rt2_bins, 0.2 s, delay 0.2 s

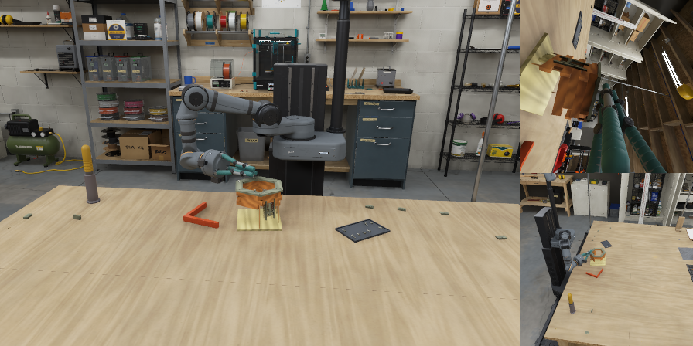R 409 -157 151, 50 87 1, -76 43 49, 8. Base. Camera 1677 -6 595, -94 -9 -33, -10 100 0

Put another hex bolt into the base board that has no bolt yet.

0 128 128 127 128 128 128 246 128 128 128
